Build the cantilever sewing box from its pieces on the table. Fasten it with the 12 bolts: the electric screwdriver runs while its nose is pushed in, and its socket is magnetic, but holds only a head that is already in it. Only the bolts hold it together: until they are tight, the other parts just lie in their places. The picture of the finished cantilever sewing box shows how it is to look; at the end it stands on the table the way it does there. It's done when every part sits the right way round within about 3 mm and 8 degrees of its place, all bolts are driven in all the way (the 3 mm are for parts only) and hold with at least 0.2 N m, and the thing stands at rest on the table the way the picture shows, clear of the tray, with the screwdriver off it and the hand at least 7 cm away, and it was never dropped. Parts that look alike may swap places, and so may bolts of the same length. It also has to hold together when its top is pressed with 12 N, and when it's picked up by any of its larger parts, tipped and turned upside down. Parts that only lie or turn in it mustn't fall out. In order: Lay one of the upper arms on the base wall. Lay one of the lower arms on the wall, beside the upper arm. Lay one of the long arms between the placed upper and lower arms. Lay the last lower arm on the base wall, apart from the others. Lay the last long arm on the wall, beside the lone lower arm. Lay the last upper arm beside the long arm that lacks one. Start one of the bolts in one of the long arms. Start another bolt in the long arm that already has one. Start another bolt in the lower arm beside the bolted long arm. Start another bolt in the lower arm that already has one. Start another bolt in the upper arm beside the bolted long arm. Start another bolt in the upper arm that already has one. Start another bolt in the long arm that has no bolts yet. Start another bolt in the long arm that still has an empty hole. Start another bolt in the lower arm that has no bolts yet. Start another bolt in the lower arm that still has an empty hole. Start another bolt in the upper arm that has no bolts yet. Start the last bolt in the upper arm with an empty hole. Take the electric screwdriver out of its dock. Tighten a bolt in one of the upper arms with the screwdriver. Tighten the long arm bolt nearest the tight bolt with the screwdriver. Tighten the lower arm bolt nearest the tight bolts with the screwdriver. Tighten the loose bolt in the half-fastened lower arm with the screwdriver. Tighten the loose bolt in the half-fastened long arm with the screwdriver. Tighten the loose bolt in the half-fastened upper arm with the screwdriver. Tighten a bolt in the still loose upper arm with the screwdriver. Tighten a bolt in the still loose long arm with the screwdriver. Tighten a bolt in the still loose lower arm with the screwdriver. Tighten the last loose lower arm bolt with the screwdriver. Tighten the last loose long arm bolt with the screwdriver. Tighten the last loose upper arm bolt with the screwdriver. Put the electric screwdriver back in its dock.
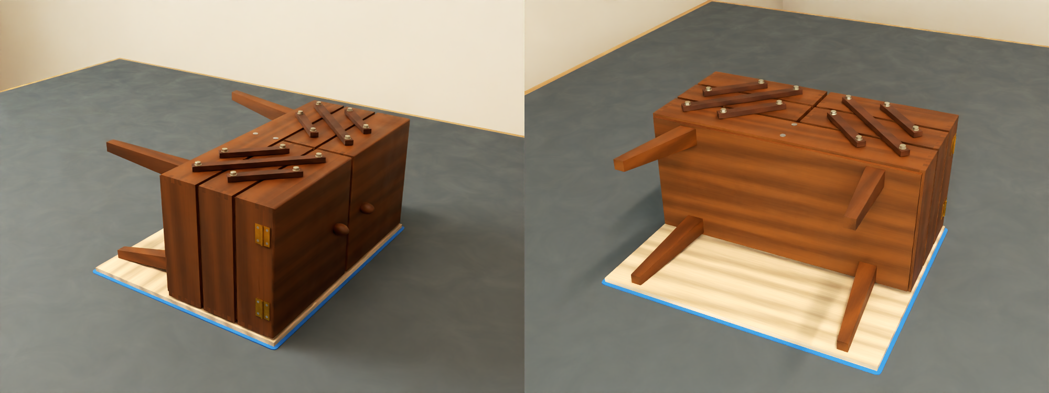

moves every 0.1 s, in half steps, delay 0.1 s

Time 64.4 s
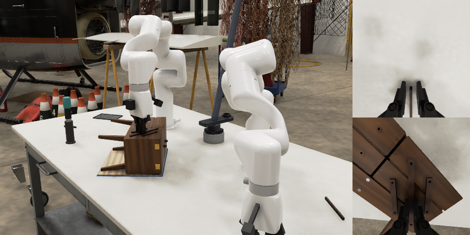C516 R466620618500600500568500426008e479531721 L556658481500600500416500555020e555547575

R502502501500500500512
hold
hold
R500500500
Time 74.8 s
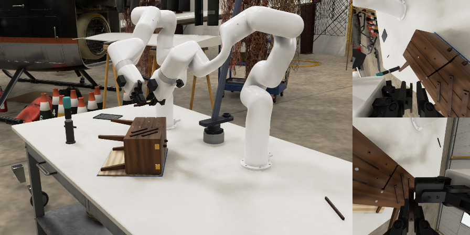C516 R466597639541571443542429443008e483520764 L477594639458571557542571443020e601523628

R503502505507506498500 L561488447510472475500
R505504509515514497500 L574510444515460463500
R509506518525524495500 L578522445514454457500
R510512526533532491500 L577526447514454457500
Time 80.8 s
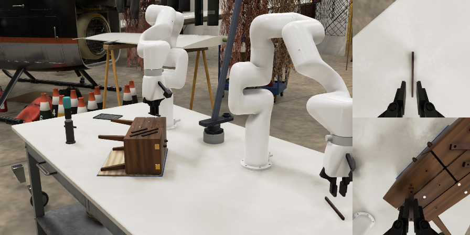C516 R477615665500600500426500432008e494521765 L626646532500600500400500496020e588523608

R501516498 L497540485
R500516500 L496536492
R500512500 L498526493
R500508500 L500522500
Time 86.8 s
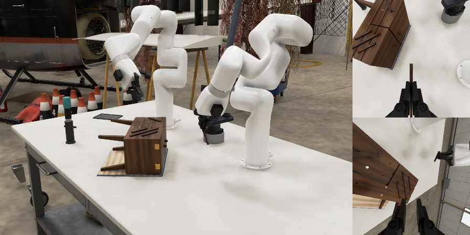C516 R462592643541571443541429443020e484521769 L523609602470585542594521526004e611532653

L420468556488552540500
L419468555487552541500
L419470555489552542500
L420470556487550544500
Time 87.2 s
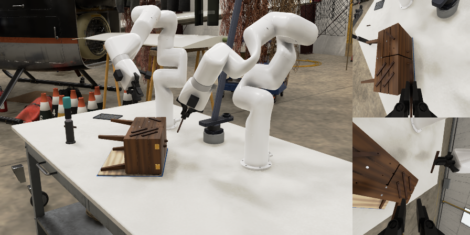C516 R462592643541571443541429443020e484521769 L507602614465580549588546487004e613530644

L423472556486546543500
L417472561486546543500
L419478561488540537500
L427488561492528529500
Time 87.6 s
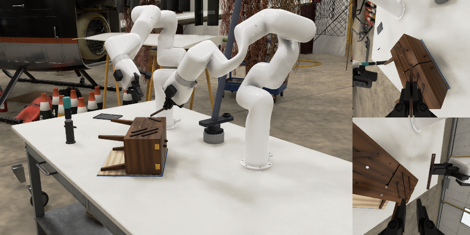C516 R462592643541571443541429443020e484521769 L490597626461574555560566454004e609526635

L440500557495516519500
L453508552497508510500
L467508535
L478508521
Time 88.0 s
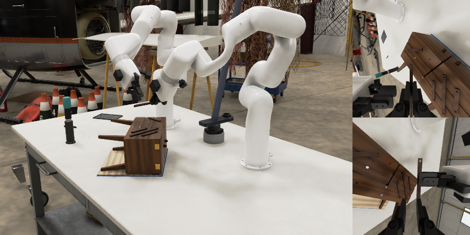C516 R462592643541571443541429443020e484521769 L478596638459571557541570442004e601523630

L486506511
hold
hold
hold
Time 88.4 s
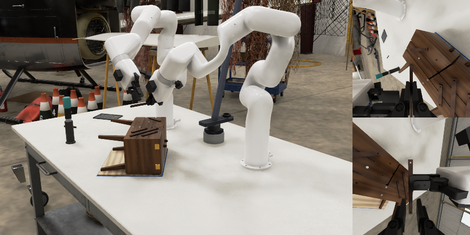C516 R462592643541571443541429443020e484521769 L475597642459571557541571442004e598522629

hold
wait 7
R501504498
R505512494
R509518489
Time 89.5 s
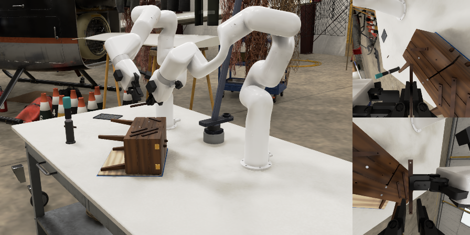C516 R462592643541571443541429443020e484521768 L475597641459571557541571442004e598522629

R509516486
R506514487
R506512489
R506510492
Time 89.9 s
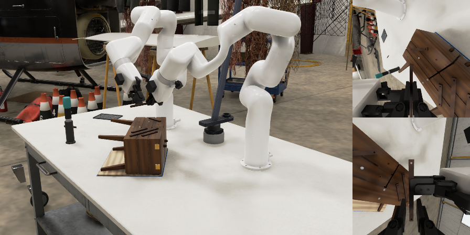C516 R464595640542571443541429443020e483520765 L475597641459571557541571442004e598522630

R505508494
R504508495
hold
hold
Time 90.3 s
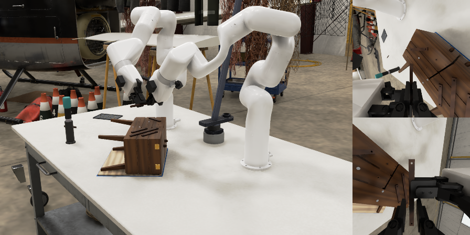C516 R465597639542571443541429443020e483520764 L475597641459571557541571442004e598522629

hold
R500498500500500500480
hold
hold
hold
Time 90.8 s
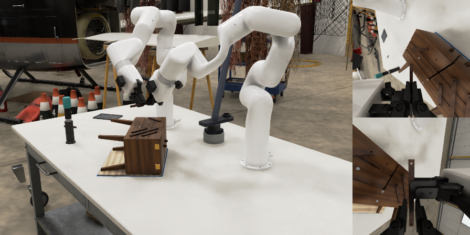C516 R465597639542571443541429443011e483520764 L475597641459571557541571442004e598522629

hold
hold
hold
hold
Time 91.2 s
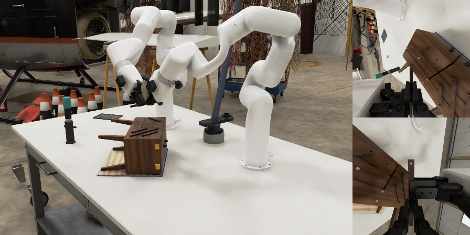C516 R465597639541571443541429443008e483520764 L475597641459571557541571442004e598522629

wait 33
L500500500500500500514
hold
hold
hold
hold
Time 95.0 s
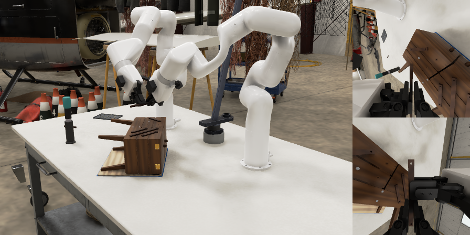C516 R465597639542571443541429443008e483520764 L475597641459571557541571442014e598522629

hold
L504494495
L507484488
L516472474499500502500
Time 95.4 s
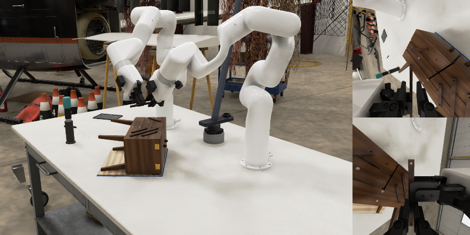C516 R465597639542571443541429443008e483520764 L475597641459571557541571442020e599522630

L527462460494502501500
R500502503503502500500 L541468443487506497500
R502504507510508498500 L551486425475514495500
R503506513519516495500 L561502413467520493500
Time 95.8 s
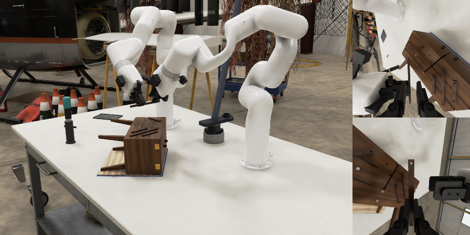C516 R465597639541571443541430442008e483520764 L480590633459573555540568439020e605524632

R503508518528526494500 L565508408465522492500
R504512524535534492500 L563510410465522489500
R504514527539540490500 L565510411465524489500
R504512529542546493500 L565508411463526488500
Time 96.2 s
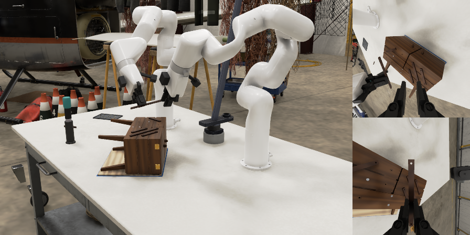C516 R466599643536579450526440424008e485520766 L493591615470586541533550420020e608526635

R504514529542548496500 L566506409465526487500
R504514529539548496500 L565506414466526485500
R503514531538550498500 L564506412467524483500
R506512531537550502500 L560506417470524483500
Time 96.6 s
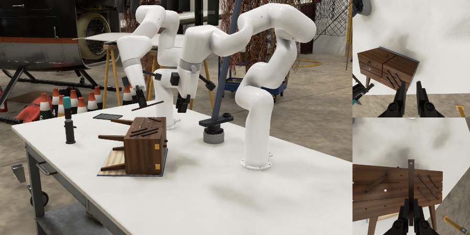C516 R466602649525590465494465406008e488520767 L507593596483596522520526405020e610527637

R506514531536552503500 L552508424474522484500
R506514531533552507500 L542508439479518485500
R506514531532554508500 L534504453483514489500
R506516528529552508500 L525502466488512493500
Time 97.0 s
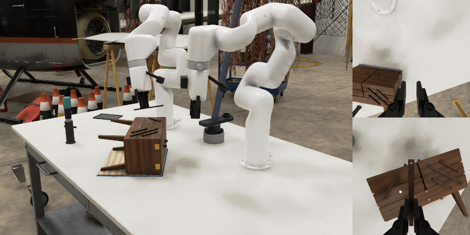C516 R467605656513597482459488410008e490521766 L518594581495600506506506400020e609527638

R503518525525548510500 L514502480492508494500
R505522522520538511500 L508502491
R504526514512526507500
R501528508507516504500
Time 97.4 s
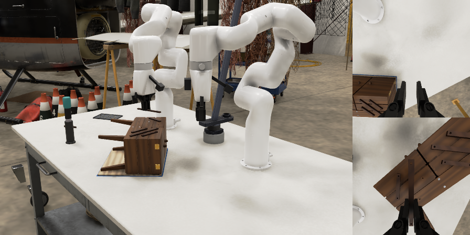C516 R468608661502600497431499428008e492521764 L522595576499600500501500400020e609527638

R500522503 L500500500
R500510500
R500506500
hold
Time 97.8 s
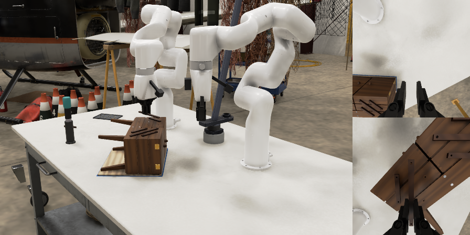C516 R468613662500600500426500433008e491520762 L522595576499600500501500400020e609527638

R500500500
hold
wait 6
R500506500
R500516500
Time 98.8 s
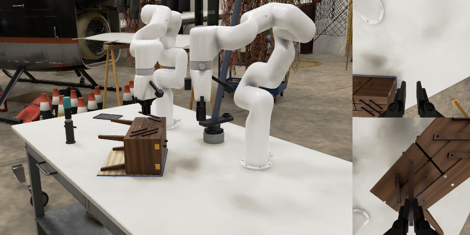C516 R468613662500600500426500433008e491520762 L522595576499600500501500400020e609527638

R500524500
R499522502
R499518502
R499516502
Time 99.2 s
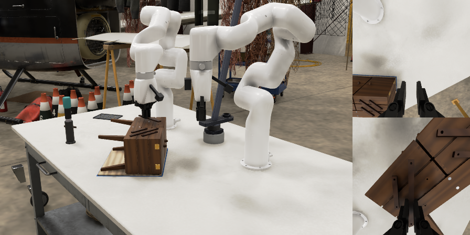C516 R468618663500600500426500433008e490520761 L522595576499600500501500400020e609527638

R500512500
R500508500
R500506500
R502504501500500500514
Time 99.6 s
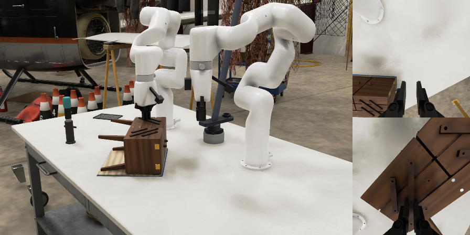C516 R468620662500600500426500433008e490520760 L522595576499600500501500400020e609527638

R502504501500500500512
hold
hold
hold
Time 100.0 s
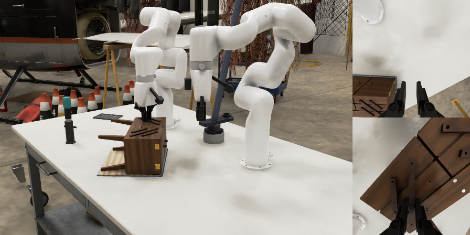C516 R468620663500600500426500433019e490520760 L522595576499600500501500400020e609527638

hold
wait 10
R500494500
R500480500
R492468504
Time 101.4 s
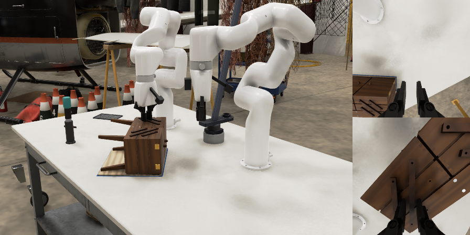C516 R468620663500600500426500433021e490520760 L522595576499600500501500400020e609527638

R476468519500498500500e504502527
R456476541500494500500
R438490558500490500500
R423502572501490498500
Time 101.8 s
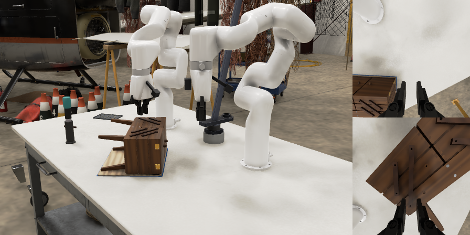C516 R462614669500600500428500430021e491521765 L522595576499600500501500400020e609527638

R421504575501490498500
R424504575502490501500
R425506573502490501500
R424508575500490500500
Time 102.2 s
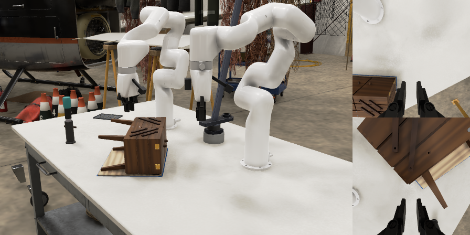C516 R446615684500600500434500425021e495522773 L522595576499600500501500400020e609527638

R420508576500490500500
R422508573502490501500
R425506573502490501500
R425506573500490500500e495500506
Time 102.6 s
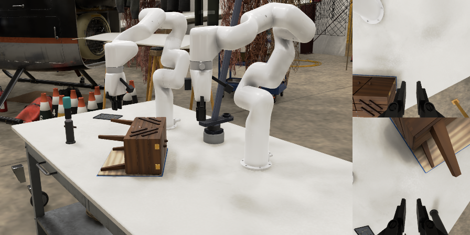C516 R429616700501600500440500420021e496523776 L522595576499600500501500400020e609527638

R424508575500488500500
R423508572502488501500
R422508576502490501500
R424508575502490501500
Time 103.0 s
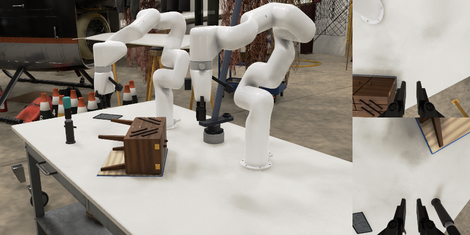C516 R413618715501600500447500415021e495523776 L522595576499600500501500400020e609527638

R425512573500490503500
R423514569500490503500
R422518573500490500500
R422520573500488500500
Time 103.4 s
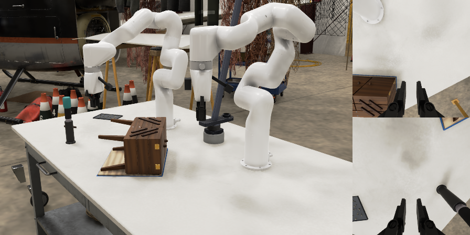C516 R397621731500600500453500412021e489521772 L522595576499600500501500400020e609527638

R425522573500490500500
R425526570500490503500
R422530571500490503500
R424532567502490501500
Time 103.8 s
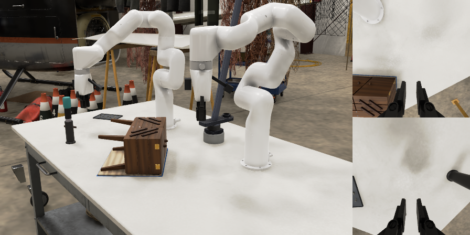C516 R382626746501600500460500408021e478520763 L522595576499600500501500400020e609527638

R424536567500490500500
R431538562499490502500
R442546556500492503500
R460550537502494501500
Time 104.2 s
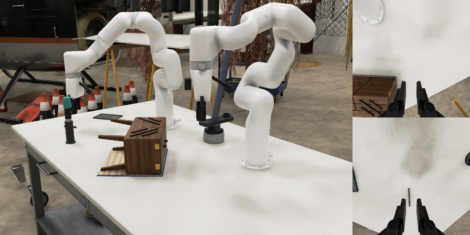C516 R366633760501600500467500405021e462524753 L522595576499600500501500400020e609527638

R482548516
R495540503
R500528500
R500516500
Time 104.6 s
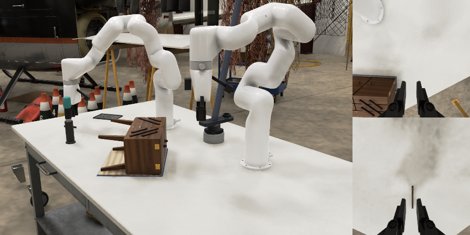C516 R362642764501600500469501405021e452528749 L522595576499600500501500400020e609527638

hold
hold
R501500498
hold
hold
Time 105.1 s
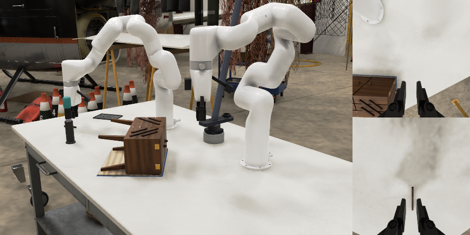C516 R362644764500600500469500405021e451529749 L522595576499600500501500400020e609527638

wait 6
R501506498
R504516498
R508530496
R509538495
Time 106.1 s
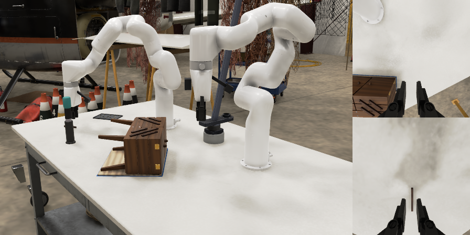C516 R363645763500600500469500405021e451529748 L522595576499600500501500400020e609527638

R509542492
R507536495
R504528498
R500520500499498502500
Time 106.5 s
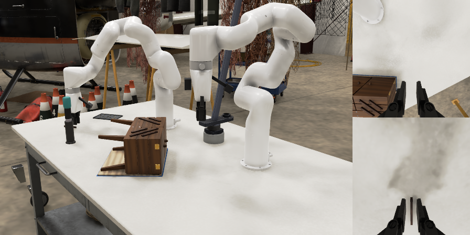C516 R365653762501600500469501405021e448531746 L522595576499600500501500400020e609527638

R500518500e490508490
R498512499
hold
R499502502
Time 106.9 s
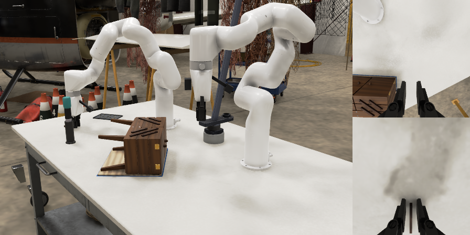C516 R365657762500600500470500405021e446533745 L522595576499600500501500400020e609527638

R500500500500500500480
hold
hold
hold
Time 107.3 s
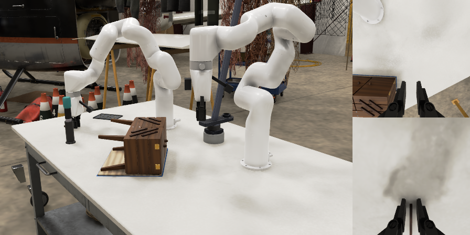C516 R365657762500600500470500405018e445533745 L522595576499600500501500400020e609527638

hold
hold
hold
hold
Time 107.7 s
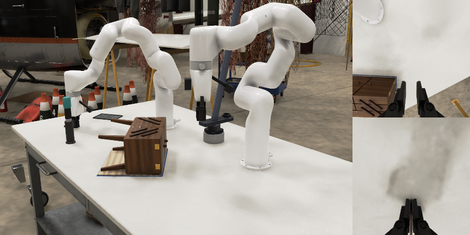C516 R365657762500600500470500405005e445533745 L522595576499600500501500400020e609527638

hold
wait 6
R500490500 L493498505502498501500
R500476500 L485498516505494504500
R500456497 L469498534511490509500
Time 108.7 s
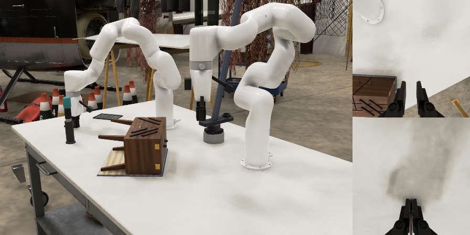C516 R365657762500600500470500405005e446533745 L521594576499600501501501400020e609527638

R506444492 L451498553518484512500
R520440475497494497500 L437498568524478515500
R543448457492488494500 L431496575527476514500
R559456437489484491500 L430496580530476514500
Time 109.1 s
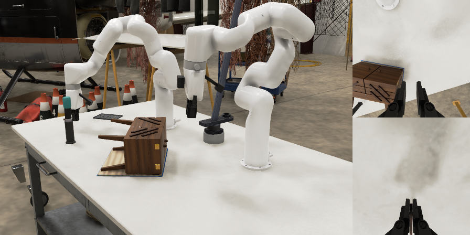C516 R366646760500600499471499404005e454528748 L512594587491599512512513402020e608526637

R565460429488482490500 L427496583533476514500
R573462420485480490500 L423496585534474515500
R574466421485482490500 L422498583534476512500
R573464423484482492500 L422498583535476511500
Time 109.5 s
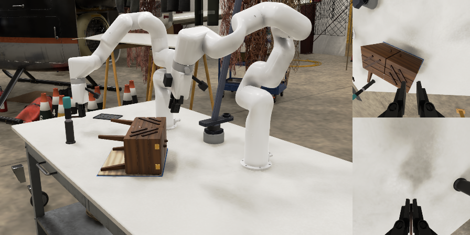C516 R380637745507599491483492402005e467522755 L497593604478593530527536411020e605524634

R573466423484480492500 L424500580535476511500
R572464424484480492500 L429496574535478511500
R576464420484480492500 L435496571532482508500
R573462423484482495500 L447494555526486506500
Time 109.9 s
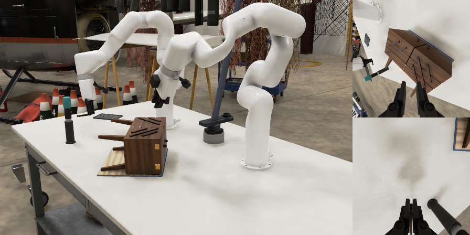C516 R395630729514597481496481402005e478520763 L481593620466581547537558428020e599522631

R574460421481480495500 L456496547521488506500
R572462424481482495500 L472498528515490504500
R576462423481482495500 L482500522510496503500
R573464423483482496500 L491498508
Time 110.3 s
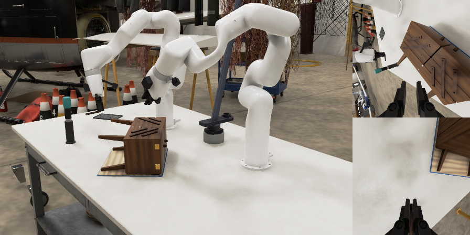C516 R411622713520594471509469405005e487521770 L472592630460572556541569441020e594521629

R572466424483482496500
R573464420481482495500 L499500502
R574462421480484496500e508508532
R577460421478482498500
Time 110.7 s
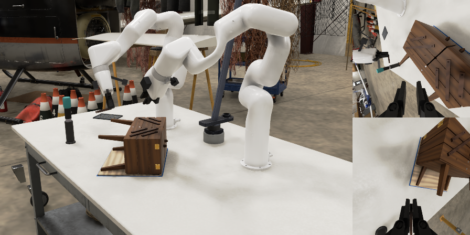C516 R426614697527589463520457412005e492522776 L471592631458571557541571442020e594521628

R573460426480484499500
R571462426480484499500
R573464423478484498500
R573464423478484498500
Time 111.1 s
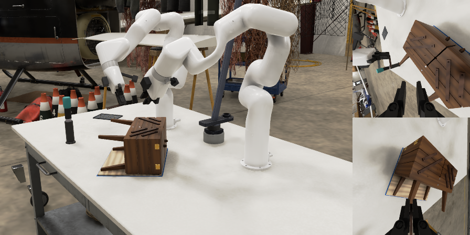C516 R442606680533583455530445422005e492524782 L471592631458571557541571442020e594521628

R572464422477486499500
R570464420479486501500
R565470424482488500500
R562476427484490500500
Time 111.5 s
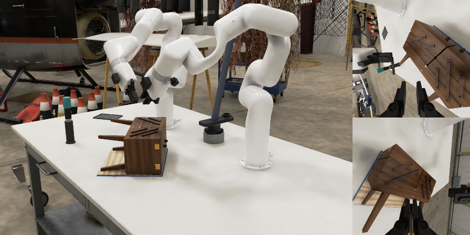C516 R457599664539575447538435434005e490524782 L471592631458571557541571442020e594521628

R557490433489494501500
R547502443492498501500
R536510452
R521508468
